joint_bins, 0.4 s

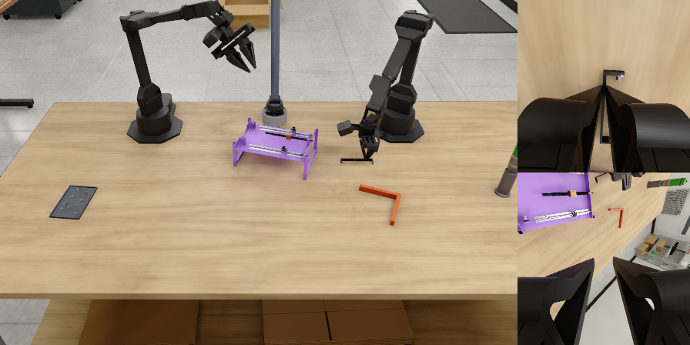R joints 61 -6 78 -6 64 82, 300 -84 375, 42 55 -73, 20 72 66, 22. L joints 36 -3 138 0 44 -56, 270 316 15, 1 -1 -100, 100 -3 1, 3. Camera 1519 -42 956, -78 -1 -63, -1 100 -1

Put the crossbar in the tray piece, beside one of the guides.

128 128 128 128 128 128 84 128 128 127 128 131 128 0
